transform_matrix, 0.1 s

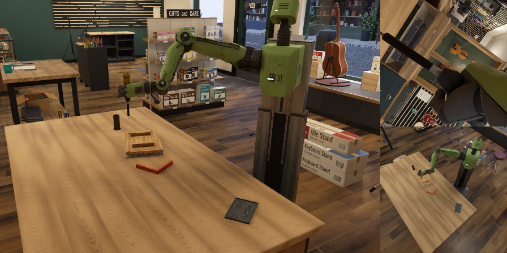R 503 -680 350, -1 -100 -3, 100 -1 -3, 0, tips 35 64 103, 20 37 68, 5 36 68, -9 33 62. Base. Camera 1738 404 750, -82 -45 -34, -48 88 1
matrix: -0.029 1.000 -0.010 0.503 0.031 -0.009 -0.999 -0.680 -0.999 -0.030 -0.031 0.350; gripper: 0.000; thumb: 0.035 0.064 0.103; index: 0.020 0.037 0.068; middle: 0.005 0.036 0.068; ring: -0.009 0.033 0.062
base: 0.000 0.000 0.000

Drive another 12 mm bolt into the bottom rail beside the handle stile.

matrix: -0.029 0.999 -0.013 0.503 0.038 -0.012 -0.999 -0.680 -0.999 -0.030 -0.037 0.342; thumb: 0.035 0.065 0.102; index: 0.021 0.047 0.057; middle: 0.005 0.044 0.059; ring: -0.010 0.042 0.055
